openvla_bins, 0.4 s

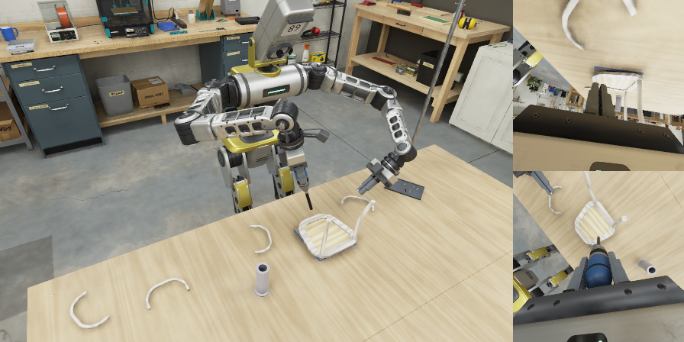R 131 11 966, 29 71 65, 5 66 -75, 35. L 391 73 1243, -69 69 23, 32 57 -76, 3. Base. Camera 907, 2 -80 -60

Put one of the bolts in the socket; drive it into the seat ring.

160 120 157 168 206 174 58 127 128 128 128 128 128 13 128 128 128
